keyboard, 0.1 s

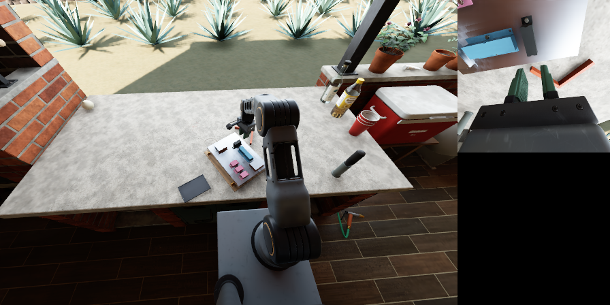R 89 649 602, -3 100 -2, -58 0 82, 26. Base. Head -4 54. Camera 765, 0 81 59, 100 0 0

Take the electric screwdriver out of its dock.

-
